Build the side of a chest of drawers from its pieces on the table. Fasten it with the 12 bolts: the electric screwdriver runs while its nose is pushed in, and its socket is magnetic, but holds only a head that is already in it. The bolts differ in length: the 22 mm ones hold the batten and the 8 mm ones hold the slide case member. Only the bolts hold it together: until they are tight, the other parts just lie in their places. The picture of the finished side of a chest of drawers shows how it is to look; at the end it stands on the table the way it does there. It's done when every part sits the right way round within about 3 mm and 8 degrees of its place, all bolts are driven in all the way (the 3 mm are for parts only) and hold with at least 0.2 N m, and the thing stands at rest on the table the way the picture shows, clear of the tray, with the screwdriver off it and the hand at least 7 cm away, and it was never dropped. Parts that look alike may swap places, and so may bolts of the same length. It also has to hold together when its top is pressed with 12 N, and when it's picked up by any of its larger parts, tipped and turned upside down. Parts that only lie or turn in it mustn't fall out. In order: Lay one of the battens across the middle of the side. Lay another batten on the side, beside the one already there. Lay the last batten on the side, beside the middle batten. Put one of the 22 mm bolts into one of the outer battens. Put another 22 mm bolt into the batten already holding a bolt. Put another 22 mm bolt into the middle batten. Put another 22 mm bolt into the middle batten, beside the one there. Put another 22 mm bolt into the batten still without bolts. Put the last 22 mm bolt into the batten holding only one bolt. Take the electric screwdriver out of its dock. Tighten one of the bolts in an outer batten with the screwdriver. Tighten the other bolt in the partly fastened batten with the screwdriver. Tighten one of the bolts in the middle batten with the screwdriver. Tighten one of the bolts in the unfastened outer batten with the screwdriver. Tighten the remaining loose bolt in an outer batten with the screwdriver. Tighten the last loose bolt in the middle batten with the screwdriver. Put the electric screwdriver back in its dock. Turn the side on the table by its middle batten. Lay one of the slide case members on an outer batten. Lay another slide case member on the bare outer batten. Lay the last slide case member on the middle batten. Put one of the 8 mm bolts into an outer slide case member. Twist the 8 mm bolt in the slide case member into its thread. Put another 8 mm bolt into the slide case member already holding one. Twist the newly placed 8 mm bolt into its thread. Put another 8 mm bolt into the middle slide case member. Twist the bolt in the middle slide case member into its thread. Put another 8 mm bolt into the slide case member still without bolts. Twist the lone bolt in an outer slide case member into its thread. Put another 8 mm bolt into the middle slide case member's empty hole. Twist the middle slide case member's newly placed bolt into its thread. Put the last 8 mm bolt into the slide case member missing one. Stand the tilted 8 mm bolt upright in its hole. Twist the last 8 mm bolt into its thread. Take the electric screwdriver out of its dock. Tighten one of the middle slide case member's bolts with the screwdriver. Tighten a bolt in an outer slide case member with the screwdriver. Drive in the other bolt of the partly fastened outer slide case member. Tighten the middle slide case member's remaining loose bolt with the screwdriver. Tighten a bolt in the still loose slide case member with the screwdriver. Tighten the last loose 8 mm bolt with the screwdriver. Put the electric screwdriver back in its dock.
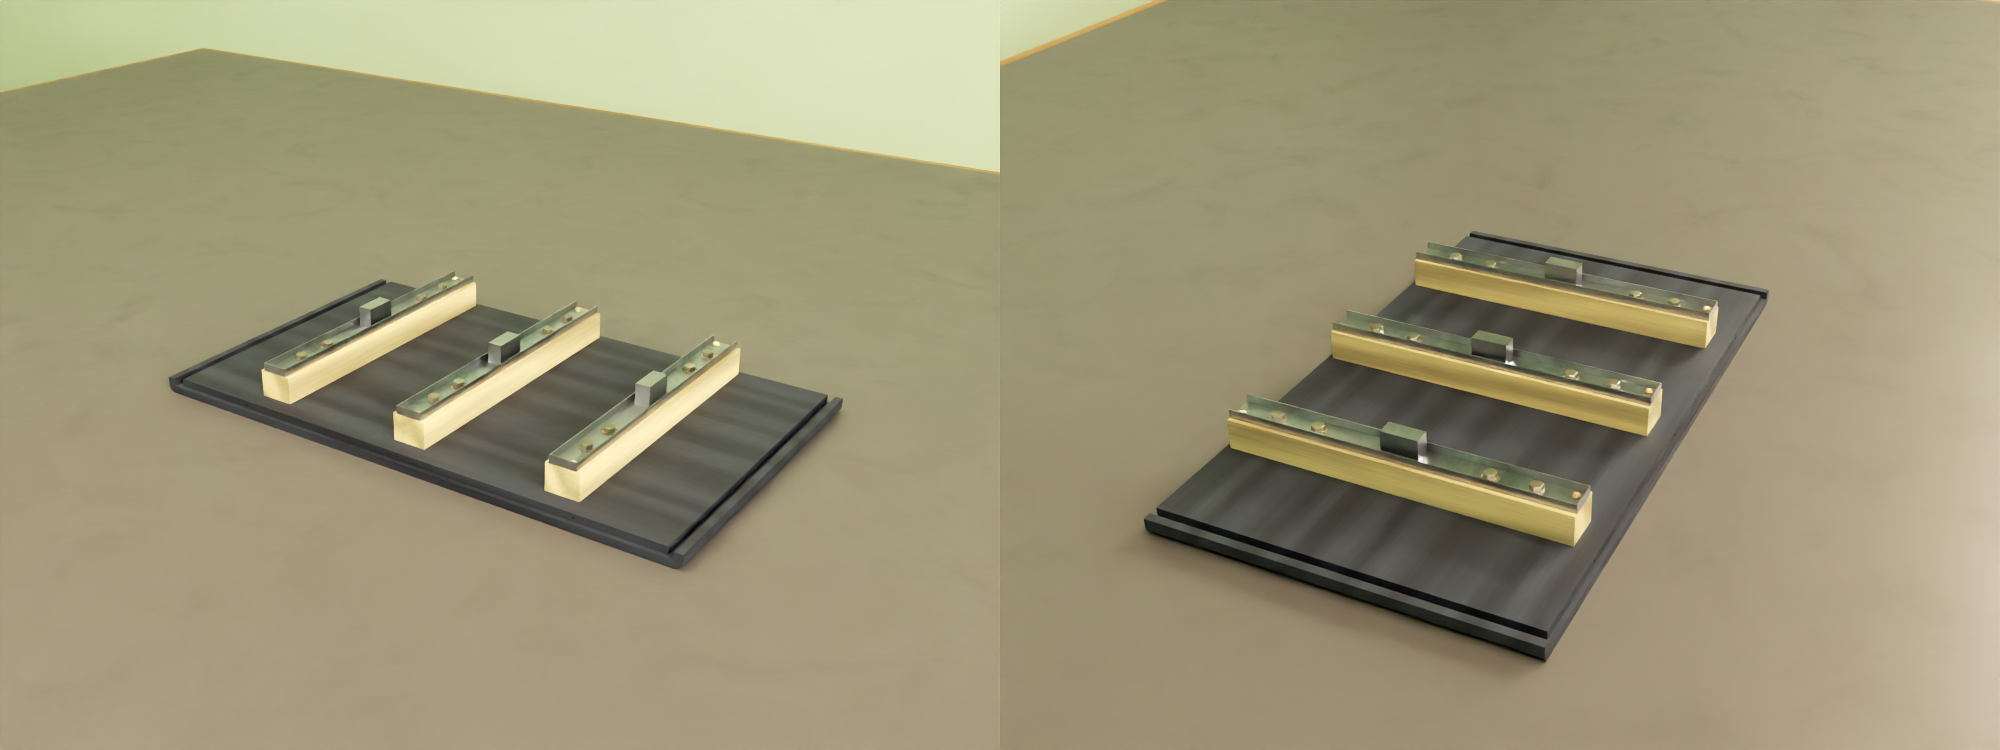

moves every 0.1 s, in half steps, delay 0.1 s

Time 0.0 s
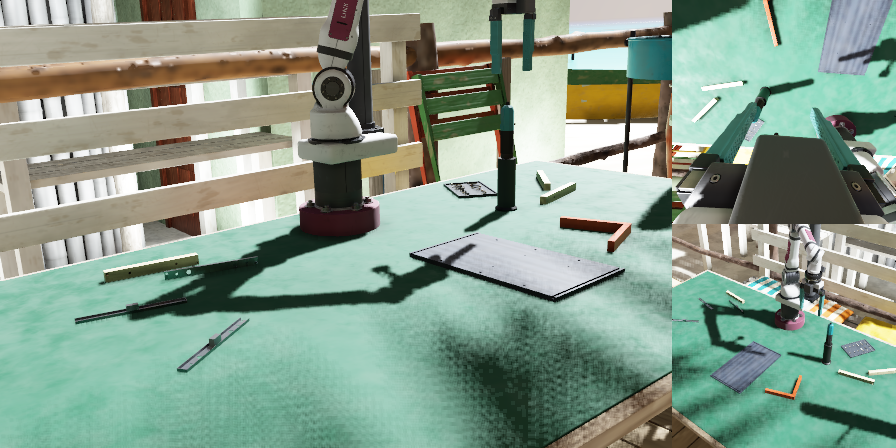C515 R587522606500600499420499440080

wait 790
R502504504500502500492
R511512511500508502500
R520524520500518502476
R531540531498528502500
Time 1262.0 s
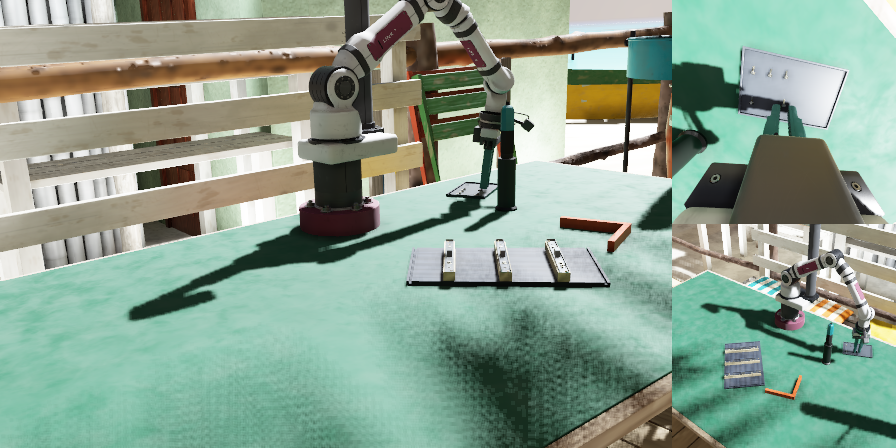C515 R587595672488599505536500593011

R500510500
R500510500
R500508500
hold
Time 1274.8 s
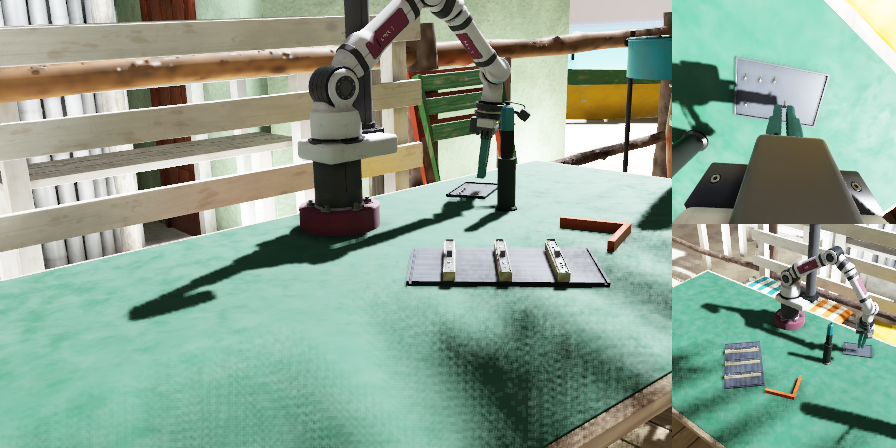C515 R586588678489599506541499591006

R525428467517560504500
R531422450519568508500
R532422442519572510500
R530422438519572512500
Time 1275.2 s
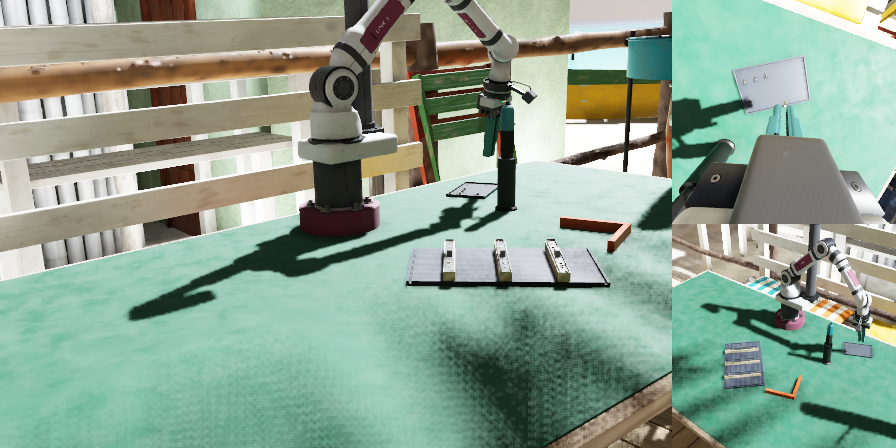C515 R589576674491598520570492571006

R527424437522572514500
R527426435524574514500
R525428433524574514500
R523428433528574515500
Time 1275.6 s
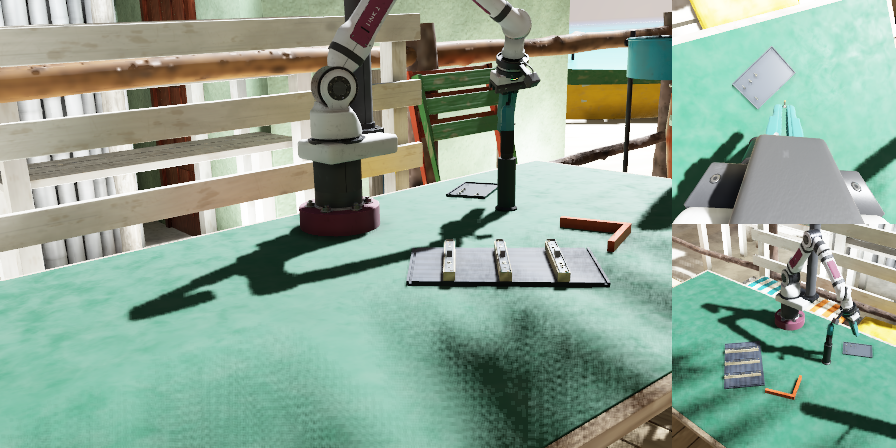C515 R596557659501591541598492516006

R521432433530574517500
R523436429534576520500
R524438427537578522500
R522442423541578524500
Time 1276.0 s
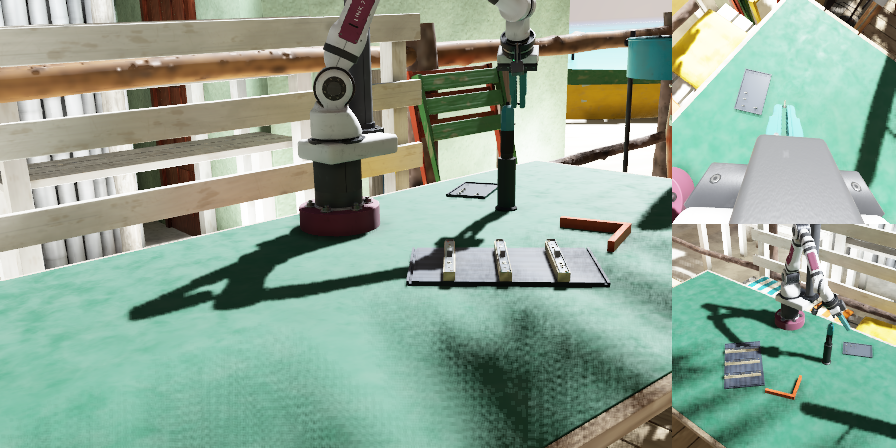C515 R600544647515583554595503468006

R518448422545580525500
R516458420549580527500
R515470418551578527500
R511480418555576528500
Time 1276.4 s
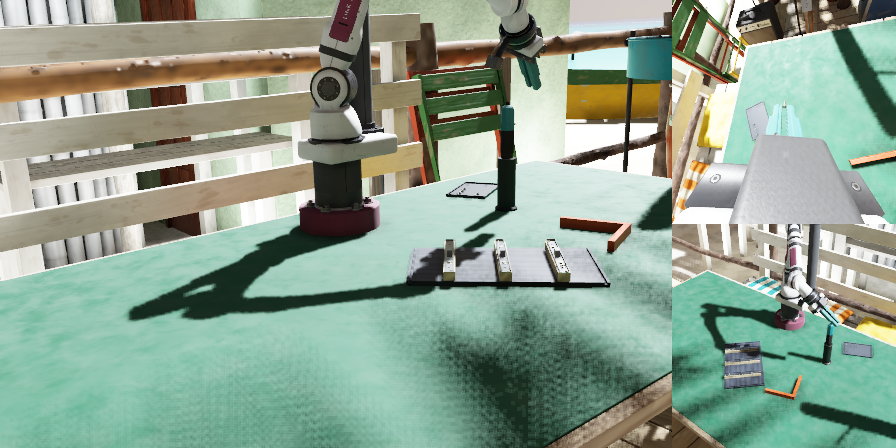C515 R604532631537569563559535427006

R509490417560574530500
R507502415562572530500
R505514415564570531500
R501524417566568531500
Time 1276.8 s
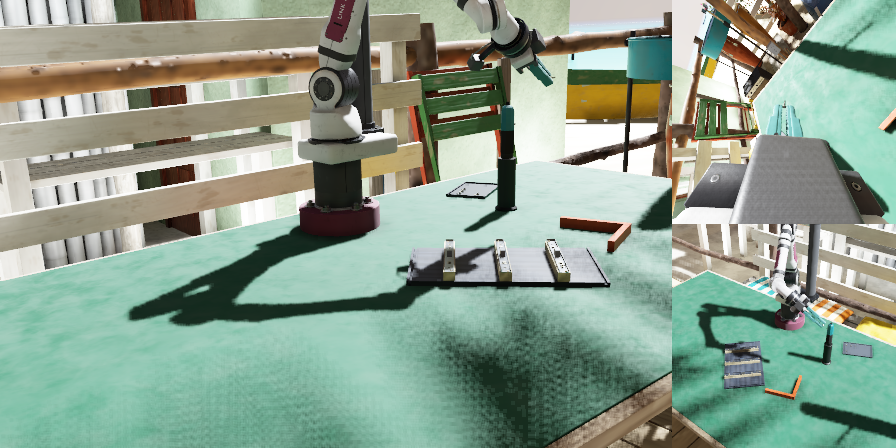C515 R607528611562550561499578437006

R497530418565566529500
R495540414567564529500
R491550413569564529500
R489558415567562525500
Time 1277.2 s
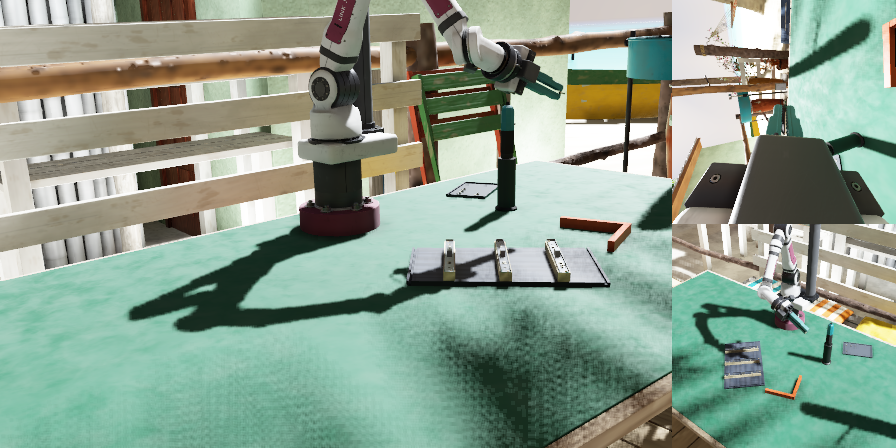C515 R607532596577539550464592483006

R485562417565558523500
R482566422563556521500
R480572422560556520500
R478576424558554516500
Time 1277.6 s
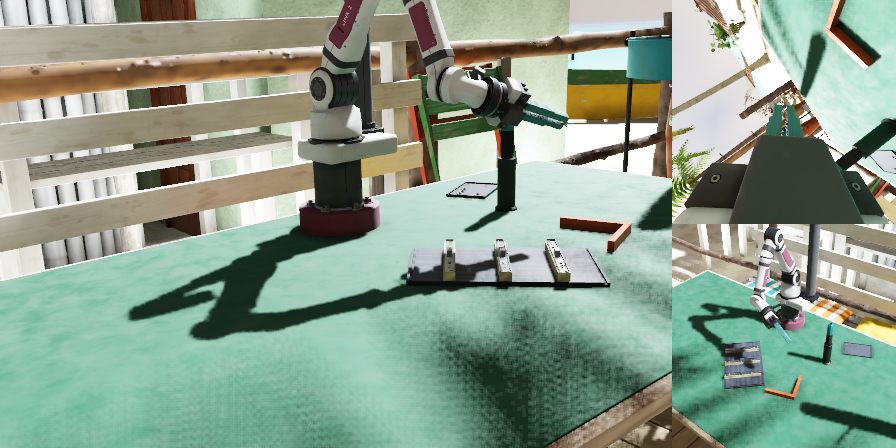C515 R604544578589533532455577545006

R476576426556552514500
R472578429552552513500
R470580431550550513500
R471582433547550509500
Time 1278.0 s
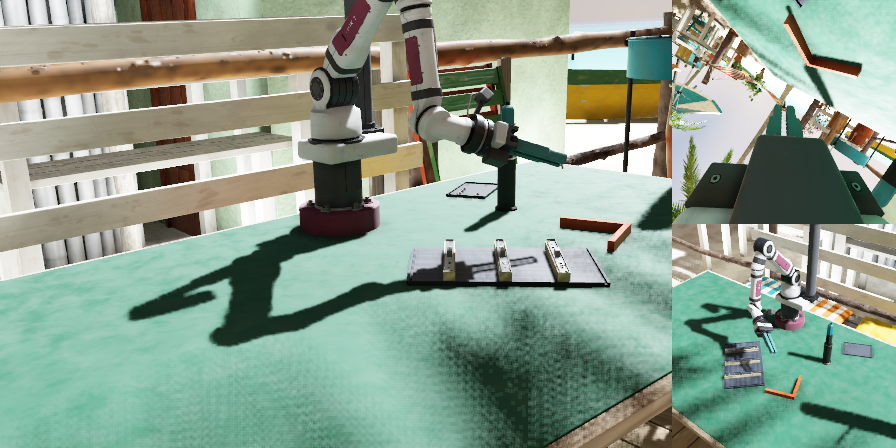C515 R599561560594534508477540589006

R471584435545550505500
R472580445537542504500
R477572458528532503500
R487556475516520500500
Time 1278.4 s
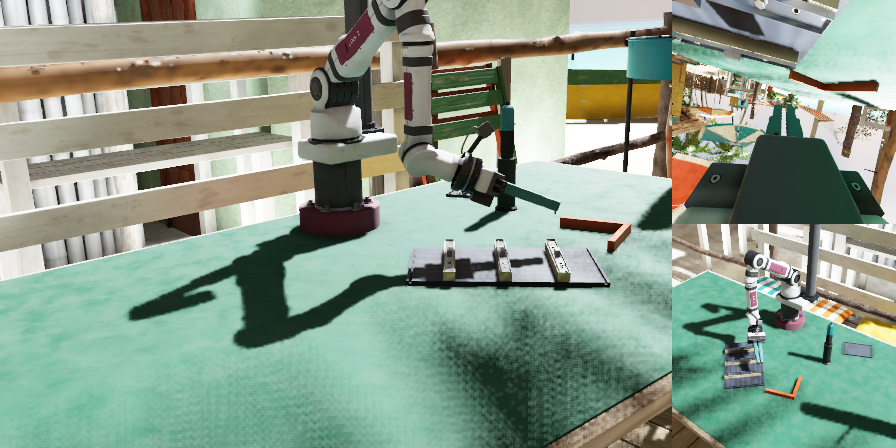C515 R593578546592538489508508599006

R495542490506510501500
R498524498
R500510500
hold
